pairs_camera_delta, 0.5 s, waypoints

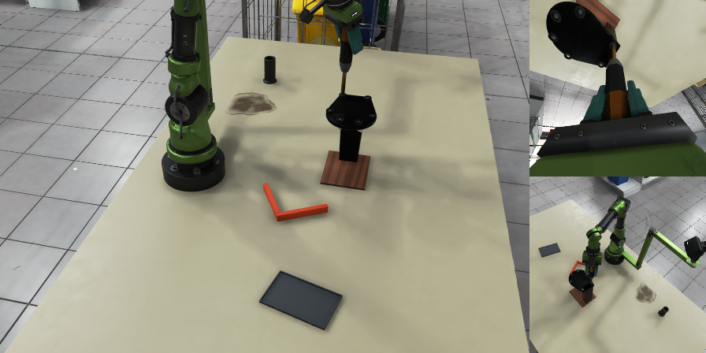R 214 -326 1335, 32 62 71, -50 -53 69, 35. Camera 898, -1 -79 -61

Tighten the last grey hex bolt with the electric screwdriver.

position x=+0 y=+3 z=+2 rotation rx=+0.1 ry=-0.2 rz=+0.5 grip=-33
